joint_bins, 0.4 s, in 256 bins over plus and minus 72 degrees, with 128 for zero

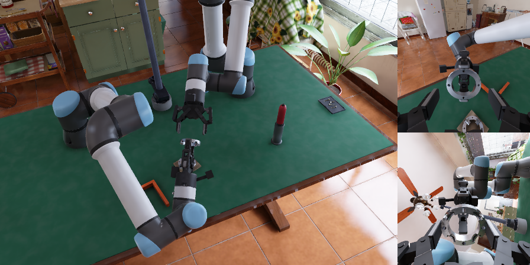R joints 13 65 51 -12 54 -115, 509 -36 970, -75 44 50, -43 25 -87, 73. L joints 36 11 130 201 95 3, 468 -12 998, 75 -43 -50, -50 -87 0, 85. Camera 1264 -281 1825, -66 25 -71, 38 92 -4

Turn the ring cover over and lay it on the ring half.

128 128 128 128 128 128 186 127 135 123 129 126 127 254
